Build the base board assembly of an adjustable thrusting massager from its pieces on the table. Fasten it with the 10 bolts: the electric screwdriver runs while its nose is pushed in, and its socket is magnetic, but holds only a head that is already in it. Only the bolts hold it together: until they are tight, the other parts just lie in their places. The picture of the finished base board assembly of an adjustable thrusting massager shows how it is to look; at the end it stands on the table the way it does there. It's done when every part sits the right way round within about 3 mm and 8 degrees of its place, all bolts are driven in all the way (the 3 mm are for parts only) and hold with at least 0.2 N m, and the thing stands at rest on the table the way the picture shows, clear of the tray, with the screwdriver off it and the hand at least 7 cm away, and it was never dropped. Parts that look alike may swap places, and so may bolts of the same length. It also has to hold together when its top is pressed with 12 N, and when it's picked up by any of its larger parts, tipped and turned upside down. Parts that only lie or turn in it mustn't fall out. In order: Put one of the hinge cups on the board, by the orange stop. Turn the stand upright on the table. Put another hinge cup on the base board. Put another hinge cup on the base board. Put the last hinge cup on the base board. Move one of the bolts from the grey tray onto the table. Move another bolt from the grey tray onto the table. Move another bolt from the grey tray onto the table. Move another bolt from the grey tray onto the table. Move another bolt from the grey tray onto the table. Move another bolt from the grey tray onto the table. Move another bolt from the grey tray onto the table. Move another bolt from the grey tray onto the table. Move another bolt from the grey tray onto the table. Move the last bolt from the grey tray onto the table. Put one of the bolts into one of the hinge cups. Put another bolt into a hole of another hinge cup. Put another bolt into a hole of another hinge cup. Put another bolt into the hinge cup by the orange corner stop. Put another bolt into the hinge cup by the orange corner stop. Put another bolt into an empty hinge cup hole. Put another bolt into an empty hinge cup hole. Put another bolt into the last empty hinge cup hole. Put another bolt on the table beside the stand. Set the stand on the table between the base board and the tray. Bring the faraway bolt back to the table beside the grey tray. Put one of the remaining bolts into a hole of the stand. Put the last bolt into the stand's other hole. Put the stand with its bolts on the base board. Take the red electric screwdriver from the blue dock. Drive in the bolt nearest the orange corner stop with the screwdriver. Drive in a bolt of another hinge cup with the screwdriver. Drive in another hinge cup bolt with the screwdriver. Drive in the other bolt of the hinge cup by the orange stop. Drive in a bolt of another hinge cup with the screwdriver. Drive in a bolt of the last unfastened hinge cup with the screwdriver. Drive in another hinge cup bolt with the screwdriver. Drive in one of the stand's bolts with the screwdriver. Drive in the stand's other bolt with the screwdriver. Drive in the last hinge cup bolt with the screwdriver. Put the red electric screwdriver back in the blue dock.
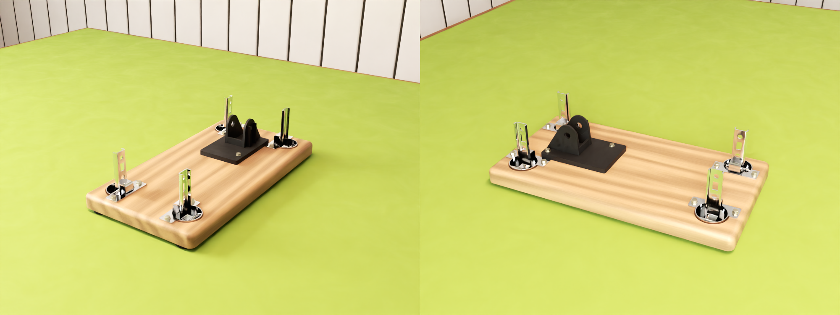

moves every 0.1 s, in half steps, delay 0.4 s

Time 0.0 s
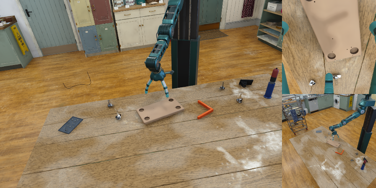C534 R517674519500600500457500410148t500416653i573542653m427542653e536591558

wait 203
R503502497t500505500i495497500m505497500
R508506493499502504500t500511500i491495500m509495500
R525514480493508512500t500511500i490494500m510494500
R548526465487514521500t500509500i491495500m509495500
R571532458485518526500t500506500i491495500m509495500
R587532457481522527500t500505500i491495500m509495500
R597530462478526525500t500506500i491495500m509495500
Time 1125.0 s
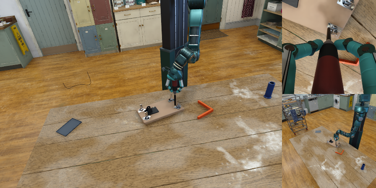C534 R543671511498600501597501526024t500479652i517510651m482510652e584640571

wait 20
R501500502
R497508505
R494514508
R495514506
R499510502
R502506499
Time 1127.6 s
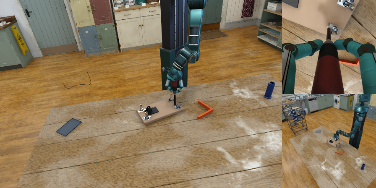C534 R543671511498600501597501526024t500479652i517510651m482510652e584640571

R502504499
R502504499
R500504500
R500504500
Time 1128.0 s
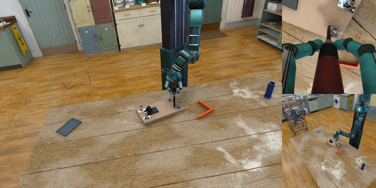C534 R542674512498600501597501526024t500479652i517510651m482510652e584640573

R501506502
hold
hold
hold
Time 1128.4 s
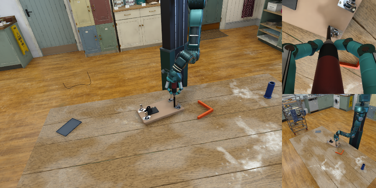C534 R542675512498600501597501526024t500479652i517510651m482510652e584640573

hold
hold
R500504500
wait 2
R500506500
R500510500
R501510502
hold
R501510502
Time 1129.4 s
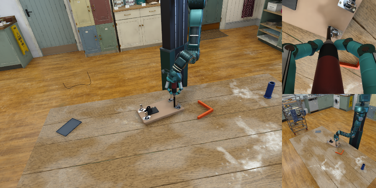C534 R542675512498600501597502526024t500479652i517510651m482510652e584641573

hold
R500510500
R500510500
R501510502
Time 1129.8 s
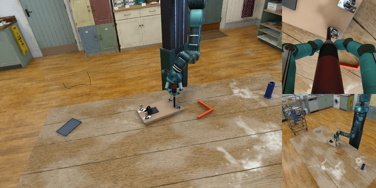C534 R542676512498600501597502526024t500479652i517510651m482510652e584641574

R501510502
hold
R501510502
R501512502
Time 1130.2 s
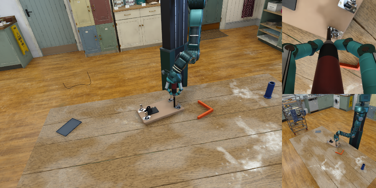C534 R542677512498600501597502526024t500479652i517510651m482510652e584641574

hold
hold
R500512500
hold
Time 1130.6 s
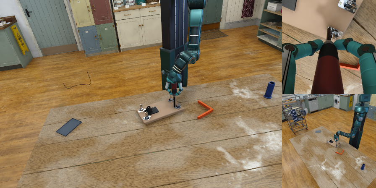C534 R542677512498600501597502526024t500479652i517510651m482510652e584641574

hold
hold
R501512502
hold
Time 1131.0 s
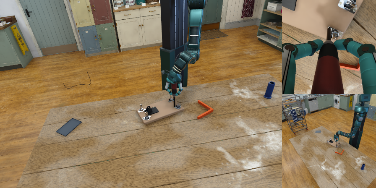C534 R542677512498600501597502526024t500479652i517510651m482510652e584641574

hold
hold
R500512500
hold
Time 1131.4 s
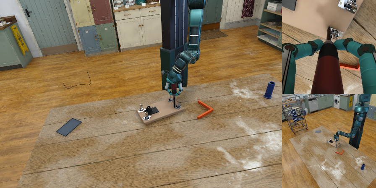C534 R542677512498600501597502526024t500479652i517510651m482510652e584641574

R501512502
hold
hold
R501512502
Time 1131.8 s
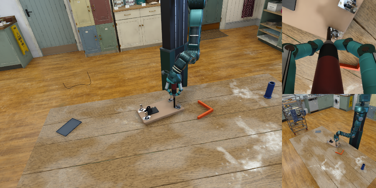C534 R542677512498600501597502526024t500479652i517510651m482510652e584641574

hold
hold
R500512500
hold
